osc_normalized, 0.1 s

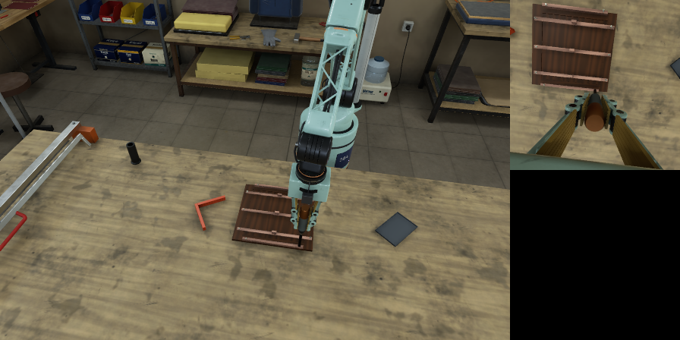R 406 -597 166, 0 0 -100, 77 64 0, 30. Base. Camera 856 -1169 1120, -56 45 -70, 63 78 0

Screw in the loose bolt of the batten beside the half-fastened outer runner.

[-0.027, -0.022, -0.002, 0.029, -0.042, 0.001, 1.00, 0.000, 0.000, 0.000]
